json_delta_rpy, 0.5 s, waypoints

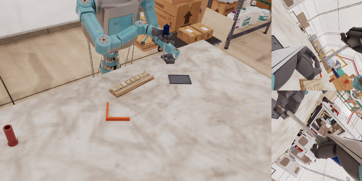R 537 109 291, 100 -5 -2, 5 100 2, 0, tips 37 63 103, 19 34 73, 6 33 72. L 484 109 126, -11 -96 24, -99 10 -2, 0, tips 17 -40 106, 19 -52 108, 6 -43 69. Base. Camera 1548 -922 1060, -61 47 -64, 57 82 6

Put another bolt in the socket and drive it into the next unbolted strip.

{"right": {"position": {"x": -0.2, "y": 0.0, "z": 0.5}, "rotation": {"roll": 0.0, "pitch": 0.3, "yaw": 0.0}, "thumb": {"thumb_x": -2.2, "thumb_y": 2.6, "thumb_z": -0.9}, "index": {"index_x": 2.7, "index_y": 12.1, "index_z": -17.3}, "middle": {"middle_x": -0.7, "middle_y": 11.0, "middle_z": -15.0}}, "left": {"position": {"x": -1.6, "y": 0.2, "z": 1.5}, "rotation": {"roll": 0.0, "pitch": 0.0, "yaw": -0.5}, "thumb": {"thumb_x": 0.5, "thumb_y": -0.4, "thumb_z": -0.2}, "index": {"index_x": 0.0, "index_y": 1.7, "index_z": -1.0}, "middle": {"middle_x": -0.1, "middle_y": -0.1, "middle_z": 0.3}}}
